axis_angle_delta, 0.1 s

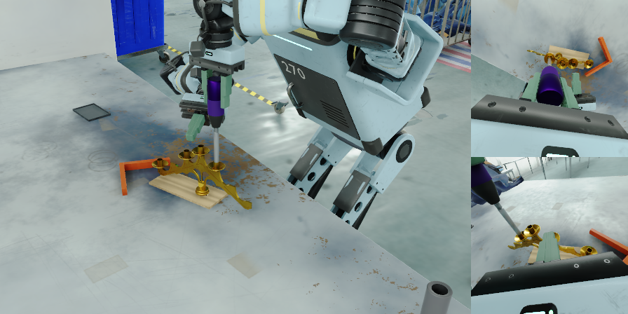R 486 28 895, 72 61 -34, 65 -76 0, 0. L 476 132 1020, 1 0 -100, 35 -94 0, 36. Base. Camera 1000 1012 1442, -48 -73 -48, -84 54 1

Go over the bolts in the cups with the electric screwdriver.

right position: 0.0 0.0 0.0; gripper: 0.0
left position: 0.1 0.0 0.1; rotation: 0.13 -0.24 -0.96 0.2; gripper: 0.0
base: 0.0 0.0 0.0
